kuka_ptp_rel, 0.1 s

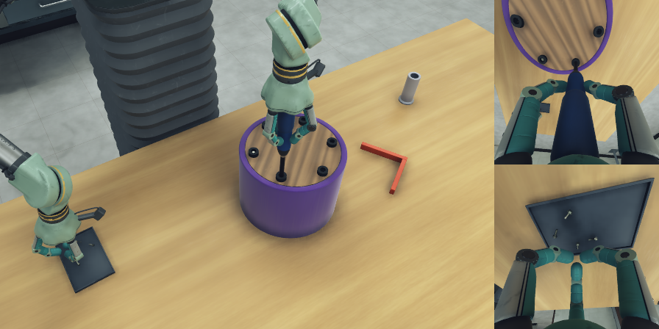R joints 65 52 -106 80 -128 68 -122, 451 -428 29, -2 -15 -99, 78 -62 8, 11, tips 0 -14 133, 12 7 133, -12 7 132. L joints 92 7 -91 52 -123 108 56, 630 46 328, 2 -2 -100, 71 71 0, 21, tips 0 20 145, 18 -13 146, -12 -5 144. Torso joints 485. Base. Camera 1130 -340 973, -56 34 -76, 51 86 0

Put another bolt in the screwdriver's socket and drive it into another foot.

R: GRIP(11.1)
L: GRIP(6.4)
